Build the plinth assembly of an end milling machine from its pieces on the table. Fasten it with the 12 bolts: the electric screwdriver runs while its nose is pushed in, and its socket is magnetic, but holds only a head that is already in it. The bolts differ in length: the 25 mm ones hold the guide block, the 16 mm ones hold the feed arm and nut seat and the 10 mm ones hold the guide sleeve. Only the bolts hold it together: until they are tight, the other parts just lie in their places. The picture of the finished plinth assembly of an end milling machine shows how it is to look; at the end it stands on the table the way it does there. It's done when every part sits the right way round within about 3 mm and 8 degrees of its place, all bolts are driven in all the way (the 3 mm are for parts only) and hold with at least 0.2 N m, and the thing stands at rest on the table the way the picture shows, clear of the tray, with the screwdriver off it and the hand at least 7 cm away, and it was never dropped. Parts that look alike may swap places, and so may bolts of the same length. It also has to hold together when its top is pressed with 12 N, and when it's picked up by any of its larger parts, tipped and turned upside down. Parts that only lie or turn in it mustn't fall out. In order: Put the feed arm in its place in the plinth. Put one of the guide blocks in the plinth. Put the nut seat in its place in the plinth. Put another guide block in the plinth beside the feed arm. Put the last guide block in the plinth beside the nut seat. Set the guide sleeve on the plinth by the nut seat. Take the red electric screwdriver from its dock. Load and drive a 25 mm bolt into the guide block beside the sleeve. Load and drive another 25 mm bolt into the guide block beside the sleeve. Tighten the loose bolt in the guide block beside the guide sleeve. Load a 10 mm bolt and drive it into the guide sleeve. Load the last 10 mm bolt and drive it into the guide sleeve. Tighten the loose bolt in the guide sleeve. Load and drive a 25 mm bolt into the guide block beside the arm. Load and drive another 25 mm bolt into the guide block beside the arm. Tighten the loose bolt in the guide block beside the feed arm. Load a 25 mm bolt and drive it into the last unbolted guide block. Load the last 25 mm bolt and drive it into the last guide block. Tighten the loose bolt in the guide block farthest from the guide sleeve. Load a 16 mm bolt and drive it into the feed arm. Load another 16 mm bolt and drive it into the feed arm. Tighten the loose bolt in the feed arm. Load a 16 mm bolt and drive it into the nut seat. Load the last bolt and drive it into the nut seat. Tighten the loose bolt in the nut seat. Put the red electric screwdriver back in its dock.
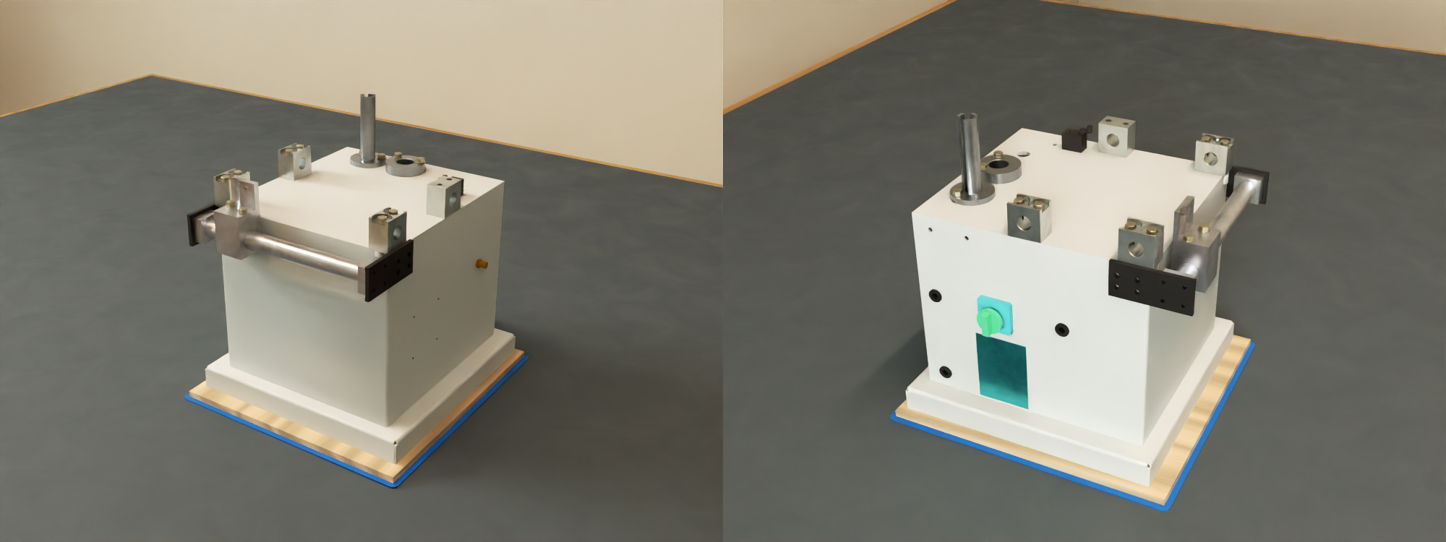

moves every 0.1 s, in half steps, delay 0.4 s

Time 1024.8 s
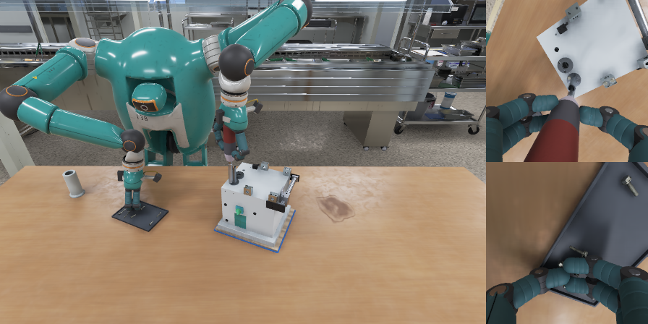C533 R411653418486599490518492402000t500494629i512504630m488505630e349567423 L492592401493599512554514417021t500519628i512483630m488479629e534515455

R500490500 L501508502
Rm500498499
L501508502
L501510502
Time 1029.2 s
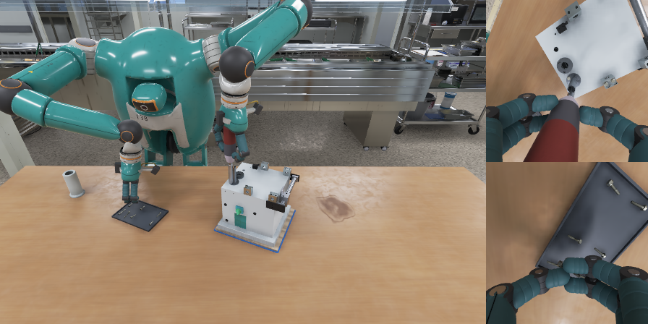C533 R411646418486599490518492402000t500494629i512504630m488504630e348563423 L492593401493599512554514417022t500520628i512483630m488479629e534515455

hold
hold
hold
hold
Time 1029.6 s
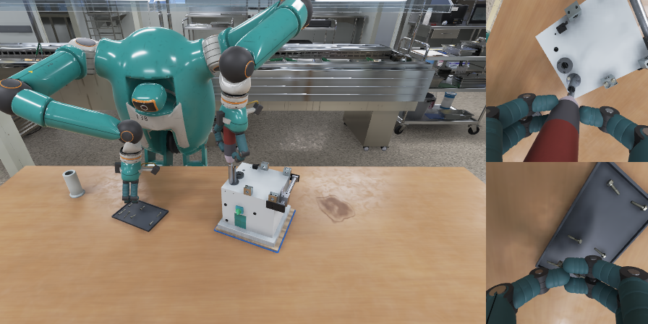C533 R411646418486599490518492402000t500494629i512504630m488504630e348563423 L492593401493599512554514417022t500520628i512483630m488479629e534515455

hold
hold
hold
hold
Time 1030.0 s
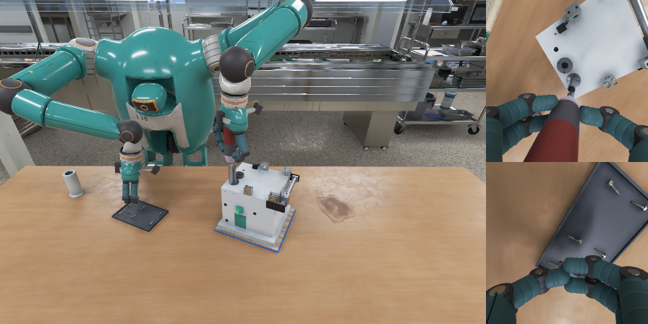C533 R411646418486599490518492402000t500494629i512504630m488504630e348563423 L492593401493599512554514417022t500520628i512483630m488479629e534515455

hold
hold
hold
hold
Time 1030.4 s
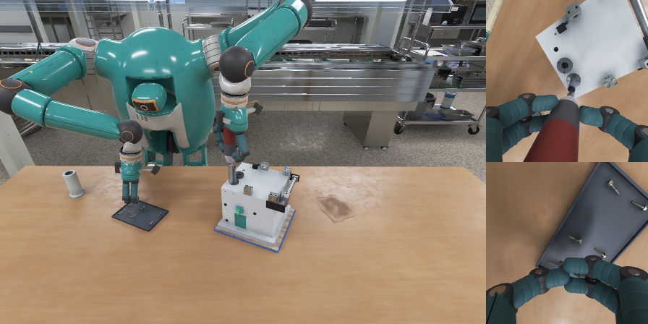C533 R411646418486599490518492402000t500494629i512504630m488504630e348563423 L492593401493599512554514417022t500520628i512483630m488479629e534515455

hold
hold
hold
hold
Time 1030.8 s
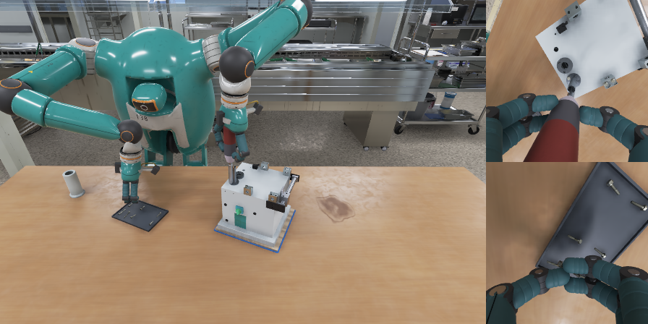C533 R411646418486599490518492402000t500494629i512504630m488504630e348563423 L492593401493599512554514417022t500520628i512483630m488479629e534515455

hold
hold
hold
hold
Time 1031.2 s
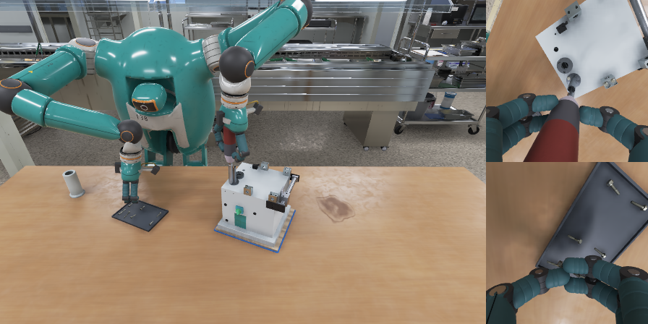C533 R411646418486599490518492402000t500494629i512504630m488504630e348563423 L492593401493599512554514417022t500520628i512483630m488479629e534515455

hold
hold
hold
hold
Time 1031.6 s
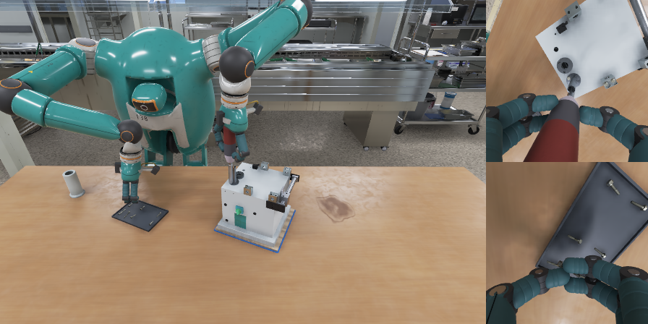C533 R411646418486599490518492402000t500494629i512504630m488504630e348563423 L492593401493599512554514417022t500520628i512483630m488479629e534515455

hold
hold
hold
hold
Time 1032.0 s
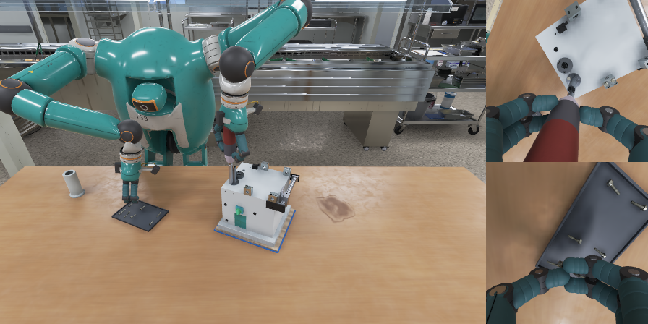C533 R411646418486599490518492402000t500494629i512504630m488504630e348563423 L492593401493599512554514417022t500520628i512483630m488479629e534515455

hold
hold
hold
hold
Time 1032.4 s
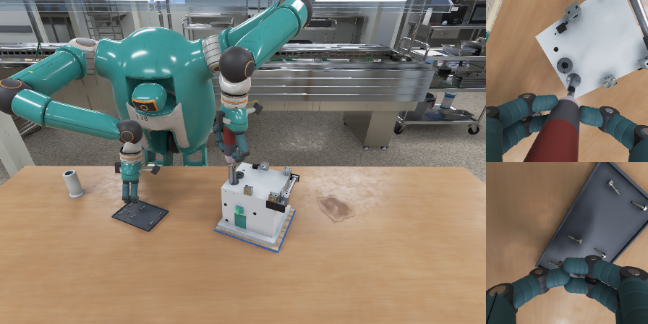C533 R411646418486599490518492402000t500494629i512504630m488504630e348563423 L492593401493599512554514417022t500520628i512483630m488479629e534515455

hold
hold
hold
hold
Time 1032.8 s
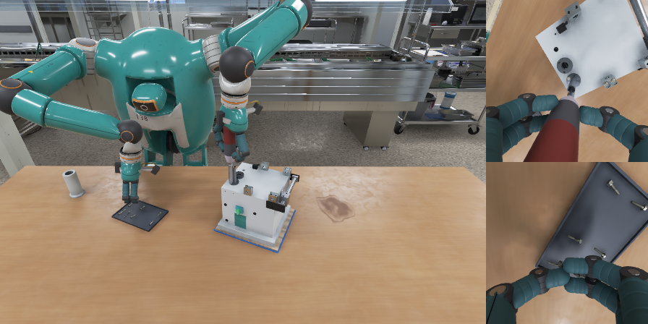C533 R411646418486599490518492402000t500494629i512504630m488504630e348563423 L492593401493599512554514417022t500520628i512483630m488479629e534515455

hold
hold
L501506502
L501496502
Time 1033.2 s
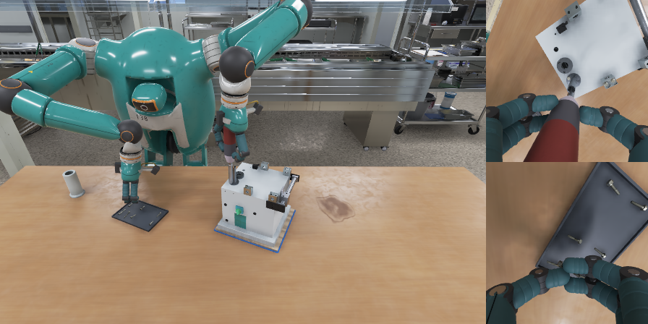C533 R411646418486599490518492402000t500494629i512504630m488504630e348563423 L492593401493599512554514417022t500520628i512483630m488479629e534515455

L501486502
L503484501
L500480500
L495486496
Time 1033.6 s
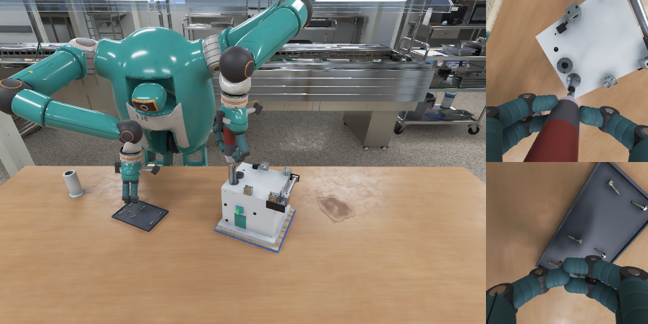C533 R411646418486599490518492402000t500494629i512504630m488504630e348563423 L492593401493599512554514417022t500520628i512483630m488479629e534515455

L493496497
L493502504
L492500513
L495498518
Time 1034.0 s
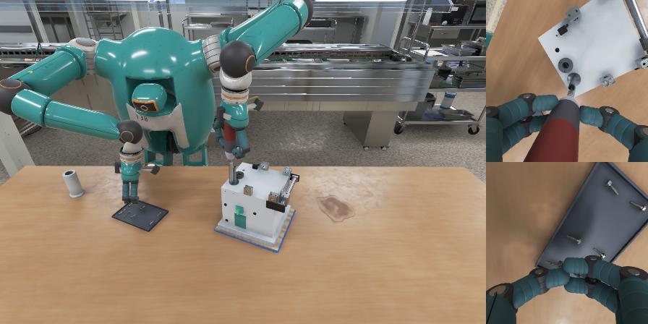C533 R411646418486599490518492402000t500494629i512504630m488504630e348563423 L492590401492599512554514417021t500520629i512483630m488479629e534514456

L502498518
L508500516
L511500512
L514500510
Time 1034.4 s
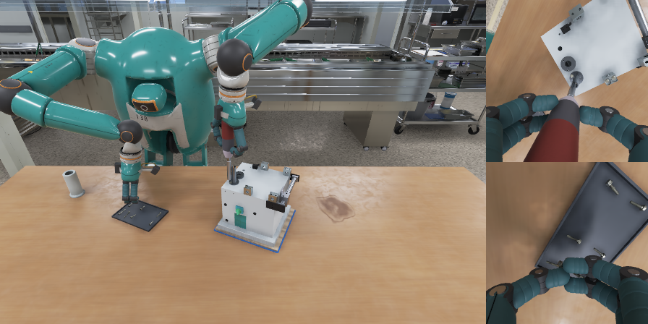C533 R411646418486599490518492402000t500494629i512504630m488504630e348563423 L490590402493599512554514417021t500520629i512483630m488479629e534514457

L513498506
L509498499
L504498495
hold
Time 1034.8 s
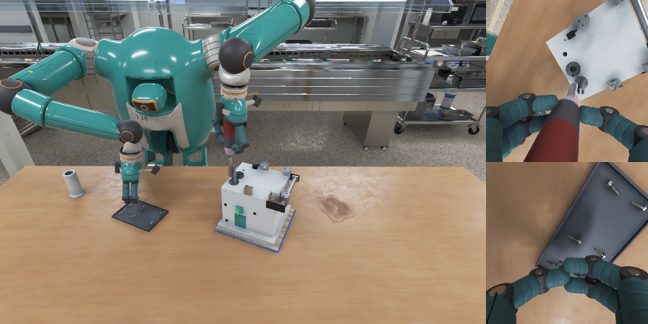C533 R411646418486599490518492402000t500494629i512504630m488504630e348563423 L492590406493599512554514417021t500520629i512483630m488479629e537514459

hold
R500500500 L500500500
hold
hold
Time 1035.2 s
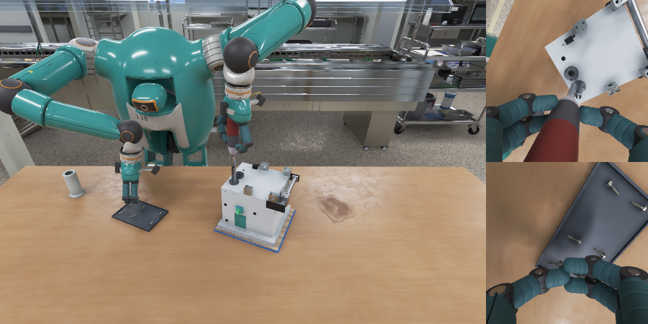C533 R411646418486599490518492402000t500494629i512504630m488504630e348563423 L494589405492599512554514417021t500520629i512483630m488479629e537515460

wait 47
L499500498
L501502497
L501504497
L499504498
hold
L498502501
